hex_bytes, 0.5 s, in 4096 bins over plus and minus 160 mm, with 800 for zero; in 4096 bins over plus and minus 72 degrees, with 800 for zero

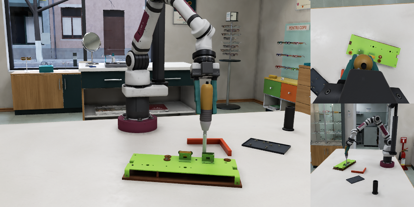R 150 207 905, 2 93 -38, -100 0 -5, 35. Camera 385, 0 20 98, 100 -1 0

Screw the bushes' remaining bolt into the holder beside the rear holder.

800800800800800800FF1
